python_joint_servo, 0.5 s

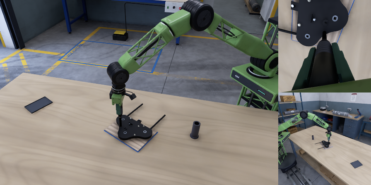R joints 2 56 69 -1 54 32, 1064 -31 138, 1 -1 -100, 55 84 0, 30. Torso joints 640. Base. Camera 1352 837 923, -34 -74 -59, -91 42 0
arm.servo_j([0.028, 0.981, 1.202, -0.018, 0.950, 0.562])
arm.gripper.move(0.030)
torso.move(0.640)
base.move(0.000, 0.000, 0.000)

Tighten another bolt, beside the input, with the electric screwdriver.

arm.servo_j([0.029, 0.989, 1.200, -0.015, 0.949, 0.560])
arm.gripper.move(0.015)
